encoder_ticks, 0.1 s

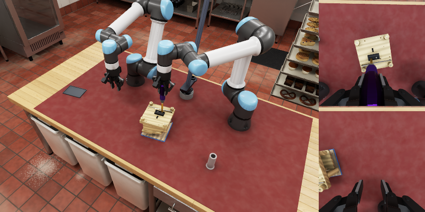R joints -3 -19 121 102 90 -3, 412 -303 240, -1 0 -100, 0 -100 0, 40. L joints 39 1 96 97 89 39, 360 1 304, 0 -2 -100, 0 -100 2, 30. Camera 1221 484 1143, -62 -36 -70, -52 86 2
2012,1835,3428,3213,3071,2011,40,2490,2057,3136,3149,3060,2492,30

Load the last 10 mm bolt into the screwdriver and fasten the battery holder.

2012,1835,3428,3213,3071,2012,40,2490,2057,3140,3153,3060,2492,20
